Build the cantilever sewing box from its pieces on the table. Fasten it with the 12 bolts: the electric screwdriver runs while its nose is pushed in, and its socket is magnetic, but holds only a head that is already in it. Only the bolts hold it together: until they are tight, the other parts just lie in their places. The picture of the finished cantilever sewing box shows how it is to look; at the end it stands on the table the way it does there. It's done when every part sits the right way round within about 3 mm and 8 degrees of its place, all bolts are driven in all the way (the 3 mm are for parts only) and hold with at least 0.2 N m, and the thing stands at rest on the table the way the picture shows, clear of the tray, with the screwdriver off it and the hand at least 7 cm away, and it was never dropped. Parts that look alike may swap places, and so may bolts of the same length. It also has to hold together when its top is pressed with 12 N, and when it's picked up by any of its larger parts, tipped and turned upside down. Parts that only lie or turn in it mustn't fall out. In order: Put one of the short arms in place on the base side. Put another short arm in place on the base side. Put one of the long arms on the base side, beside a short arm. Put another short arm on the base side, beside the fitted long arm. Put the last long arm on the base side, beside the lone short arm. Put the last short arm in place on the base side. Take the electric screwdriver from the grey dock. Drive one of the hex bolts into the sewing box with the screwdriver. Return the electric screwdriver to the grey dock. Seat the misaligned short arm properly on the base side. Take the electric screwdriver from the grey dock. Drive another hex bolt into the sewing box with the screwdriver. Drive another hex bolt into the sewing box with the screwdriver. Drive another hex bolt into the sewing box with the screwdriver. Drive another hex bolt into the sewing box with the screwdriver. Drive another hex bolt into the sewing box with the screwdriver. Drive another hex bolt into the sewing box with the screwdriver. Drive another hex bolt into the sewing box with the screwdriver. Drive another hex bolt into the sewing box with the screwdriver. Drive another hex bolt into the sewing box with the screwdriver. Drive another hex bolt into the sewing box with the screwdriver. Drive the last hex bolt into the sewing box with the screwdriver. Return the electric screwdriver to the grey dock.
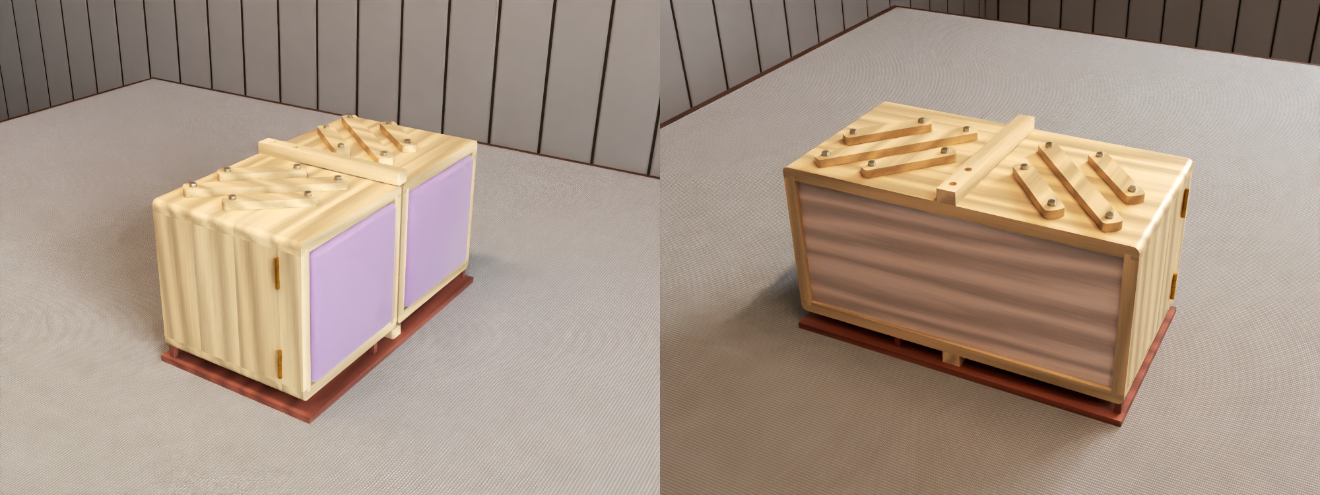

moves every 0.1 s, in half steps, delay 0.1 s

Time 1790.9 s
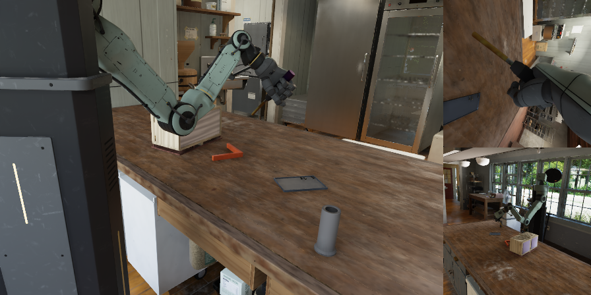C519 R561545502543566438568522570000t544576623i527550577m507548577r486545571e470552469

R537546422507526516500
R536546423508526514500
R534546422506528513500m501504497r501502498
R532546419506528513500
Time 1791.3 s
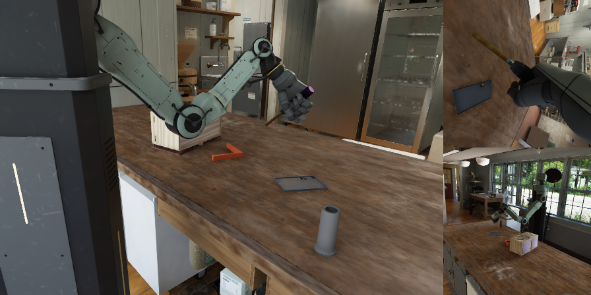C519 R568556483522572434578527556000t544576623i527550577m507548577r486545571e476552462

R529546419508528514500
R525546422508530514500m500504497
R526548420508530514500i500507493
R528552421508530514500
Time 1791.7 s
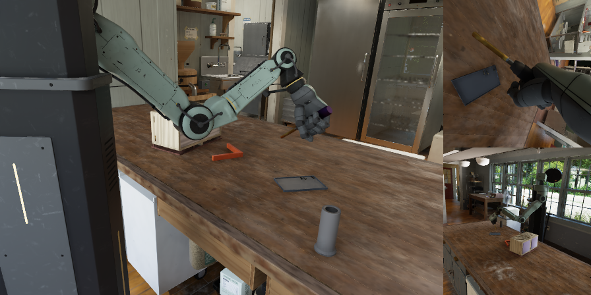C519 R574568465498576435586535538000t544576623i527550577m508548577r487545571e483550454

R525554422508532514500r499501498
R522552424509532513500m499504497
R518554429507530511500
R518554433507528511500
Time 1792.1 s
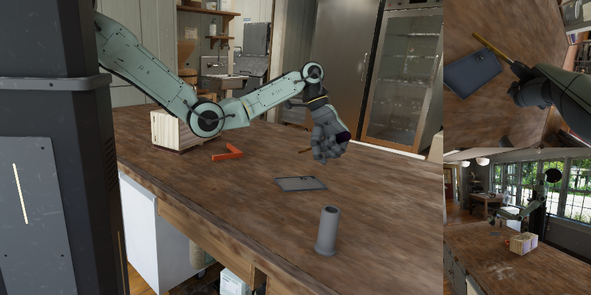C519 R578580448474577442588544518000t544576623i527550577m507548577r487545571e491545446

R516556444506524509500
R514554459507520504500
R508542479504510500500i501507494
R503528495
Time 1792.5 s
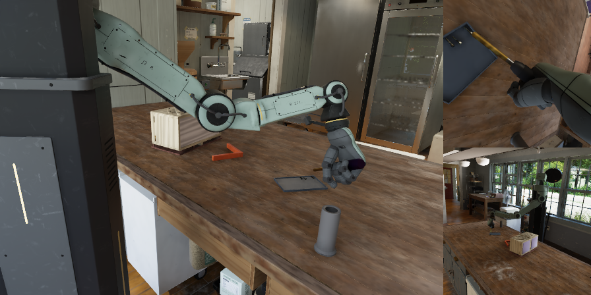C519 R581593436456576452586551502000t544576623i527550577m507548577r486545571e498539440

R501512503
Rr500502499
hold
hold
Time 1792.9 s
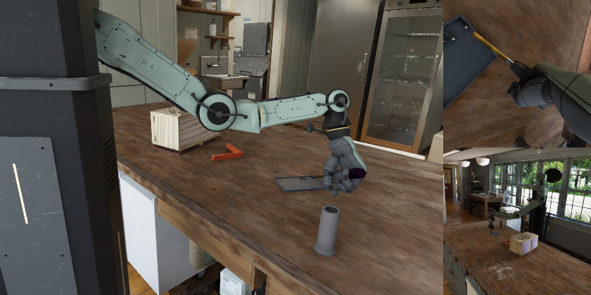C519 R581597435456576453586551502000t544576623i527550577m507548577r486545571e498539439

hold
R499500502502500497500
Rm501504497
R500498500r500501498
